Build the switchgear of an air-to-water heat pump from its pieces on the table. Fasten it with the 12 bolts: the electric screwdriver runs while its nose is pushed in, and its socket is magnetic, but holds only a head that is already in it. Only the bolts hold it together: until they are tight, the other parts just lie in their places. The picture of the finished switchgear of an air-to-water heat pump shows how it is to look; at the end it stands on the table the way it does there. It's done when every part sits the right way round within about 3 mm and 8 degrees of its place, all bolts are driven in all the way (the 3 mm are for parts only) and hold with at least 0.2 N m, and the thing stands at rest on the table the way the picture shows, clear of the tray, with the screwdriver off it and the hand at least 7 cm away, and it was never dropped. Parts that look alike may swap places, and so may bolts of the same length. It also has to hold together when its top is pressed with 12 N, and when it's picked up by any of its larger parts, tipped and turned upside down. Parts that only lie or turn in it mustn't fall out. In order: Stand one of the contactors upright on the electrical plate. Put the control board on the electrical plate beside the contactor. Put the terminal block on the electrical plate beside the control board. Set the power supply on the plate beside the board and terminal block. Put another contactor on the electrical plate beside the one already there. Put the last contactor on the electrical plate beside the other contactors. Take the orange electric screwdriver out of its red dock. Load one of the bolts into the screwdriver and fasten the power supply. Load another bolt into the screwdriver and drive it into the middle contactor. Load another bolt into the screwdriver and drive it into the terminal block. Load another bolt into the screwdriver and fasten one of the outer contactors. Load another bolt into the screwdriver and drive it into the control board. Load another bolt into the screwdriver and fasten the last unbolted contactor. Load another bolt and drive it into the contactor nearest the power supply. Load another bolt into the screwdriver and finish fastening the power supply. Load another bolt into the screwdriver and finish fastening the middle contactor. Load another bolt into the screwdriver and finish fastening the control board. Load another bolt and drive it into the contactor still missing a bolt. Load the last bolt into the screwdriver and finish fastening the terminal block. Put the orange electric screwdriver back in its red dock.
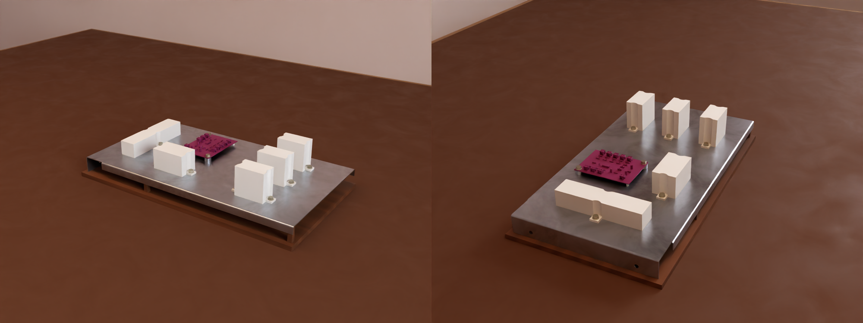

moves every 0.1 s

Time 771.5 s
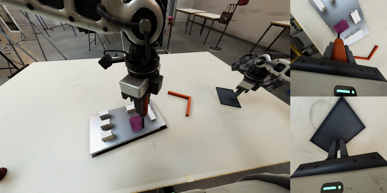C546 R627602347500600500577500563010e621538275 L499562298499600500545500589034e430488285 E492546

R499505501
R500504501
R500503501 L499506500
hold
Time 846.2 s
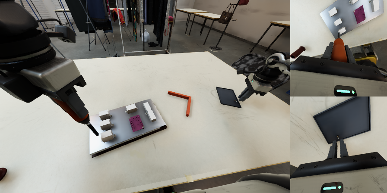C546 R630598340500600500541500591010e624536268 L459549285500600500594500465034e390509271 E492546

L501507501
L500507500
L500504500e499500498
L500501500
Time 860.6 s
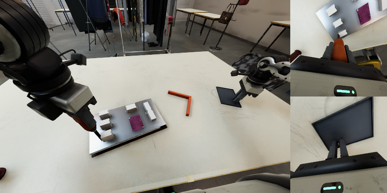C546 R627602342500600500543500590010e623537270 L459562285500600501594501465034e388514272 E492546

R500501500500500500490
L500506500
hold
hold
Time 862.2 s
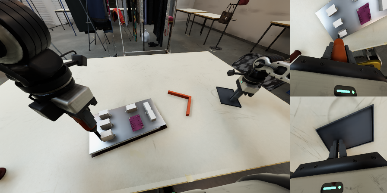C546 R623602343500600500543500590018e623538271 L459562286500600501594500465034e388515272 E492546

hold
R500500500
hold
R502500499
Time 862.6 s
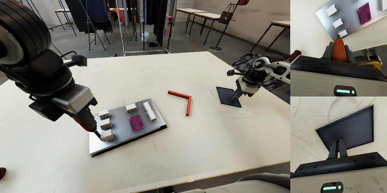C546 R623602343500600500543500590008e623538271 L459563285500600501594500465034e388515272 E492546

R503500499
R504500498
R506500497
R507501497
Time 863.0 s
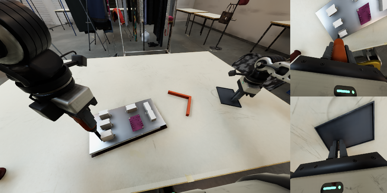C546 R625602342500600500543500590008e623537270 L459563286500600500594500465034e388515272 E492546

R506501498
R504502499
R502502499
hold
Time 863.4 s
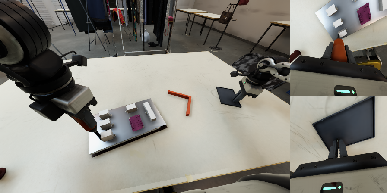C546 R627603341499600500543500590007e623537270 L459563286500600501594500465034e388515272 E492546

hold
R500503500
R500503500500500499493
hold
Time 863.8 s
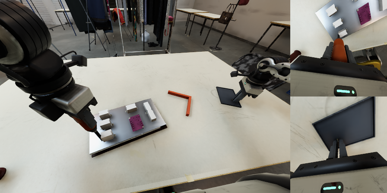C546 R627603341500600500543500590001e624537270 L459563286500600501594500465034e389515272 E492546

hold
hold
hold
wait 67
R500501500 L500497500
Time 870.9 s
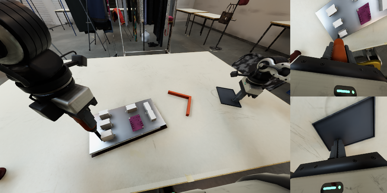C546 R627603341500600501543499590002e624537270 L459563286500600501594500465034e389515272 E492546

R500497500 L501476500e502485497
R499490500 L502461500
R497480499500499501500 L503466500
R491477497498497504500 L508480501
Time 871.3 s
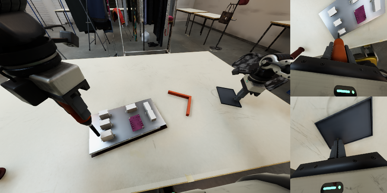C546 R626598341500600500542500591002e624536269 L460550285500600500594500465034e390508271 E492546

R480479494497495508500 L519483504
R469484489496493512500 L530479506
R458490483495490516500 L539479506e536477522
R449494479494488519500 L545480507
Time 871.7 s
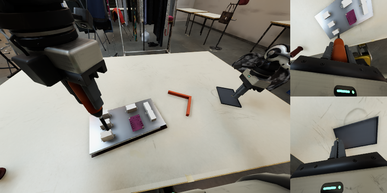C546 R613591336484598494531511594002e625535267 L472543287500600500594500465034e402501279 E492546

R447493478494487520500 L547480508
R448491478495488521500 L546481508e545482514
R449490478497489522500 L546482509
R449490478497489522500 L547482509
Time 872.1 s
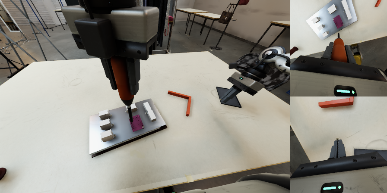C546 R590587327457589482508523597002e625535265 L492535291499600500594500465034e422493286 E492546

R448490479498489522500 L546482509
R448491479499490523500 L542484509e542489501
R449490478500491523500 L537489508
R450489478500491523500 L531494508
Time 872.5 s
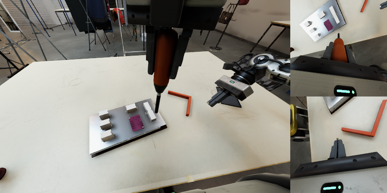C546 R568583317434570472485524596002e626535264 L511528295499600500594500465034e441489287 E492546

R450488479501492524500 L522500508
R450488480501493524500 L514504506
R449488481502494524500 L507503503
R449488481502495523500e496508509 L503501501
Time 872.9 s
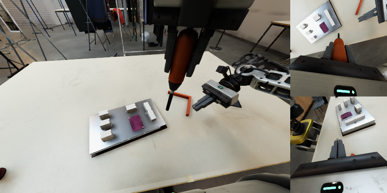C546 R546577308418544465467513593002e625538265 L518529297500600500594500465034e448490288 E492546

R453490482502496521500
R457491484502497518500
R463492486501498512500
R469492488501500507500
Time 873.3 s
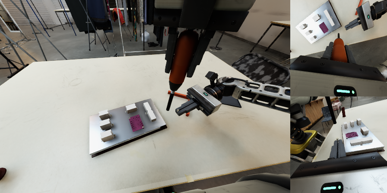C546 R527573301411523461460501592002e623543270 L518529297500600500594500465034e448490288 E492546

R476493490
R482494492
R489496495
R494498497
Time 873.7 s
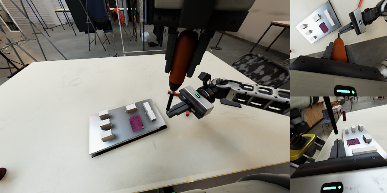C546 R519571297410521461461500592002e621545272 L518529297500600500594500465034e448490288 E492546

hold
hold
hold
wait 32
R500497500
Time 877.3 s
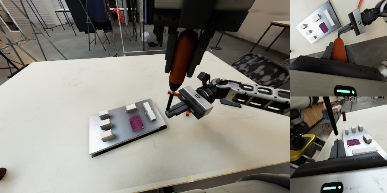C546 R519571297410521461461500592002e621545272 L518529297500600500594500465034e448490288 E492546

R499494501
R499493501
R500493501
R500495500
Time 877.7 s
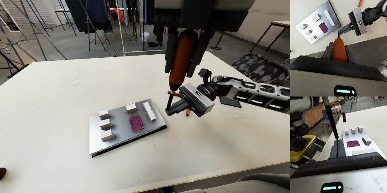C546 R518568298410521462461500592002e621544272 L518529297500600500594500465034e448490288 E492546

R499498500
R498499499
R498500499 L500500500
R498500499
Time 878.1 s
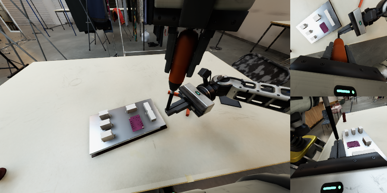C546 R518567297410521462461500592002e621544272 L518529297499600500594501465034e448490288 E492546

R498500499
R499499499 L501499500500490499500
R500499500 L501499500500477499500
R501499500 L501499500501471499500e498491494
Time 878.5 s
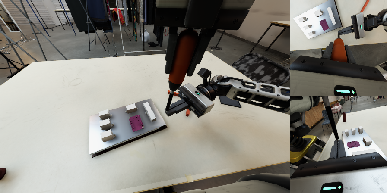C546 R518567297410521461461500592002e621544272 L518529297499600500599501486034e449489287 E492546

R501499501 L501499500501469499500
L501500500500468499500
R501499501 L501500501500469499500
L501500500500469500500e500490492
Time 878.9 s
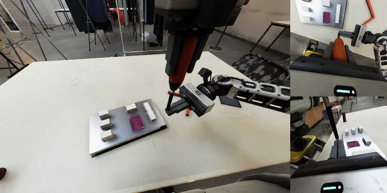C546 R518567297410521461461500592002e621544272 L518529297500600500594500533034e448485285 E492546

R500499500 L501500500501469500500
L501500500501469500500
L501499501500468499500
L501499501500468499500
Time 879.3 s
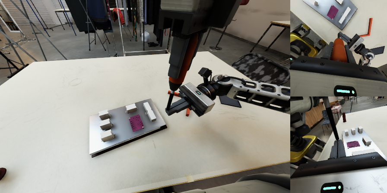C546 R518567297410521461461500592001e621544272 L519529297500600500568500573034e449481281 E492546

R499500499 L501499500501469499500e501490491
L501499500501469499500
L501499500501469499500
R500500500 L501499501500478499500
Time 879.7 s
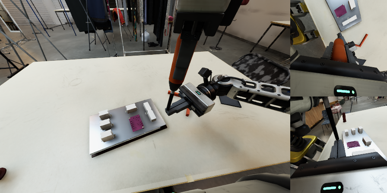C546 R518567297410521462461500592001e621544272 L519529297500600500529500596034e449478278 E492546

hold
L500499500501498499500
L500499500
hold
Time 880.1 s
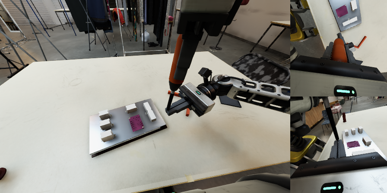C546 R518567297410521462461500592002e621544272 L519529297500600500525500597034e449477277 E492546

hold
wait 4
R499501499500500500515
R499501499500500500506
hold
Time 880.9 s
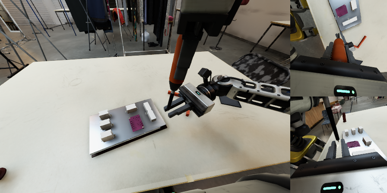C546 R518567297410521462461500592006e621544272 L519529298500600501525499597034e449477277 E492546

hold
R500501500
R500503500
R500505500
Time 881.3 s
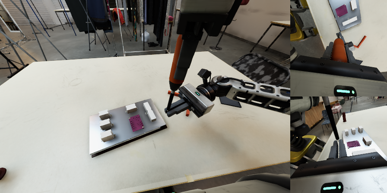C546 R518568297410521462461500592005e621544272 L519529297500600501525499597034e449477277 E492546

R500507500
R500508500
R500508501
R500505500
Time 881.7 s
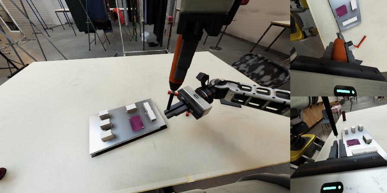C546 R518571297410521462461500592005e621545272 L519529297500600501525499597034e449477277 E492546

R500502500
hold
hold
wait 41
R501500500
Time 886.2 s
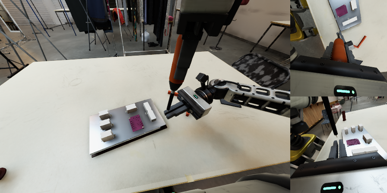C546 R518572297410521462461500592005e621546272 L519529297500600501525499597034e449477277 E492546

R506501502 L498503505500502500500
R512500506 L495508512500504500500
R519496510499501496500 L490515522500506500500e495509509
R525490513497503492500 L486521530500508500500
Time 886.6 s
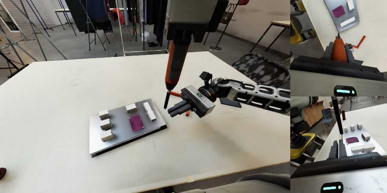C546 R523571300410523462461501592005e622544271 L517533303500600501530499595034e448479280 E492546

R524479514493506485500 L484524534500509500500
R521467513491509480500 L485526535500510500500
R518461513490511476500 L488524527500508500500
R517459514489514475500 L492522517500505500500
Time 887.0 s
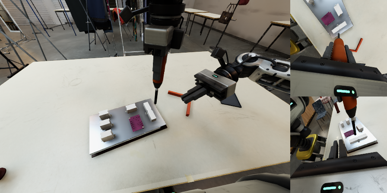C546 R533558306415543469476521595005e625535267 L510544317500600500543500590034e444488287 E492546

R516458514490516476500 L495515508
R517458513491517476500e495487513 L498508502
R517458513491519477500 L500503499
R517460514492520478540 L500501499
